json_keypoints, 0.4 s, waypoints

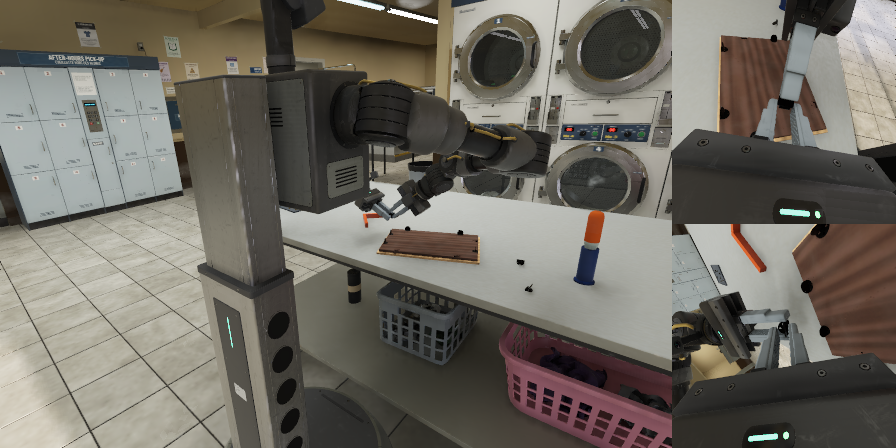R 499 -10 116, -1 76 -65, 0 -65 -76, 14. L 500 14 99, 0 -87 -50, -100 -1 0, 20. Base. Camera -520 -654 492, 70 63 -32, 66 -75 -5
{"right": {"points": [500.4, -101.4, 193.9, 498.9, 1.4, 129.6, 498.9, -20.8, 103.3]}, "left": {"points": [499.4, 118.0, 158.9, 479.9, 13.6, 99.5, 519.8, 13.9, 99.3]}, "base": [0.0, 0.0, 0.000]}

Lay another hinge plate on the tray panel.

{"right": {"points": [500.3, -99.7, 191.8, 499.1, -1.4, 122.2, 499.1, -14.6, 106.6]}, "left": {"points": [499.4, 117.8, 158.9, 489.8, 13.6, 99.5, 509.8, 13.7, 99.4]}}
